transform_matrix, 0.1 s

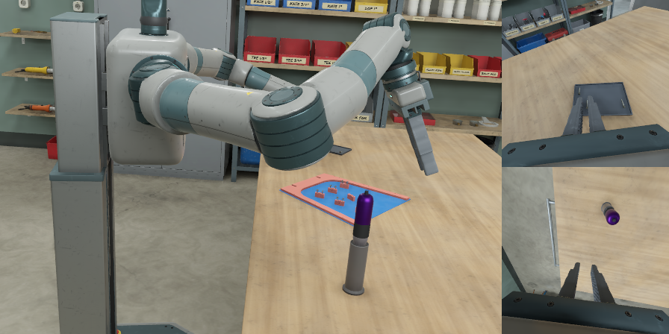R 585 -418 312, 40 -14 -90, 19 98 -6, 27. L 681 686 39, 41 57 -71, 82 -58 0, 12. Base. Camera 103 -1354 632, 14 93 -33, 99 -13 6
right matrix: -0.895 0.188 0.404 0.585 0.144 0.980 -0.136 -0.418 -0.421 -0.064 -0.905 0.312; gripper: 0.027
left matrix: 0.409 0.817 0.407 0.681 0.581 -0.577 0.574 0.686 0.703 0.001 -0.711 0.039; gripper: 0.012
base: 0.000 0.000 0.000

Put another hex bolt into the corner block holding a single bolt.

right matrix: -0.896 0.188 0.403 0.585 0.144 0.980 -0.137 -0.418 -0.421 -0.065 -0.905 0.312
left matrix: 0.409 0.817 0.406 0.682 0.583 -0.576 0.572 0.686 0.702 0.002 -0.712 0.036
